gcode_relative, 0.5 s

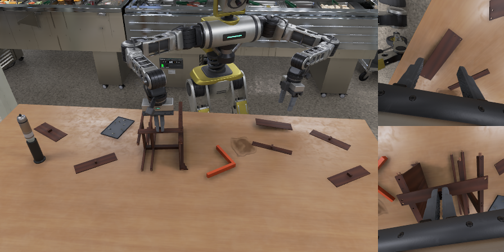R 461 -462 188, 0 0 -100, -30 -95 0, 7. L 397 142 118, 3 -15 -99, 100 -3 3, 65. Base. Camera 1353 -636 888, -75 24 -61, 32 95 -1

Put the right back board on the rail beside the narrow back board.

T1 G91 G1 X-0.2 Y0.2 Z0.5 A0.0 B0.0 C0.0 S0.3
T2 G91 G1 X-13.3 Y-69.9 Z-54.6 A0.7 B1.8 C-18.9 S64.9
